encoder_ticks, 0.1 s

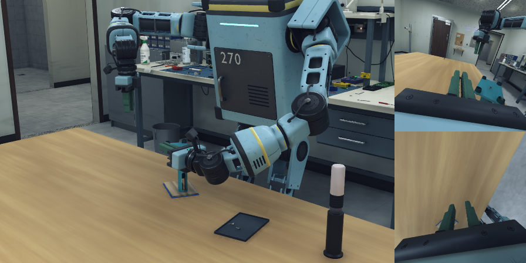R joints 109 62 -112 122 87 -76 -61, 366 -289 231, 0 0 -100, -86 -50 0, 24. L joints 59 29 -79 64 -7 58 -122, 481 37 182, 0 -100 8, -100 0 0, 6. Torso joints 511. Base. Camera 1469 1200 650, -67 -69 -27, -72 70 -1
3292,2749,768,3437,3038,1181,1360,24,2714,2383,1148,2782,1970,2713,665,6,511,0,0,2048

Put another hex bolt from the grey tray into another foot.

3293,2749,768,3438,3038,1181,1360,24,2699,2403,1151,2829,1968,2686,659,0,511,0,0,2048
